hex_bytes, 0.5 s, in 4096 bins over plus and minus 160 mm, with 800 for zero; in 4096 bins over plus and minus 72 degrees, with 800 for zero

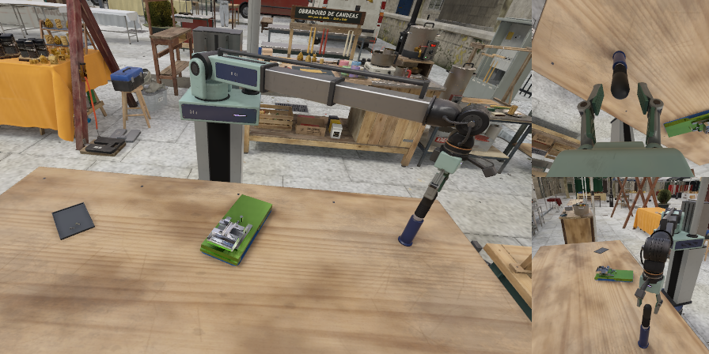R 547 460 645, -2 100 -2, -73 -3 -68, 56. Base. Camera 686, 4 57 82, 100 -8 0

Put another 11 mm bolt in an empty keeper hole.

576B4B73E8148008006B3800800800
